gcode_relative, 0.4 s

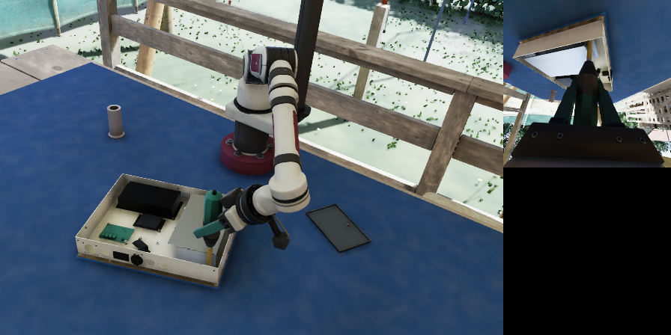R 425 161 134, -2 -67 -74, 100 -2 -1, 34. Camera 969 546 768, -71 -39 -58, -54 84 9

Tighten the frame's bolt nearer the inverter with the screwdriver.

G91 G1 X0.1 Y-0.1 Z2.5 A0.0 B0.0 C0.0 S0.0
